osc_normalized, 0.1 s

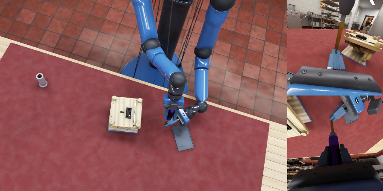R 612 147 267, 49 11 -87, -21 98 0, 34. L 595 151 99, 70 -70 -13, -71 -70 0, 2. Base. Camera 1170 51 1660, -41 -4 -91, -29 95 9

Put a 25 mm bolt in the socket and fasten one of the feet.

[0.001, -0.003, -0.001, 0.006, 0.003, -0.119, 0.50, 0.000, 0.000, 0.000, 0.000, 0.000, 0.000, 1.00, 0.000, 0.000, 0.000]
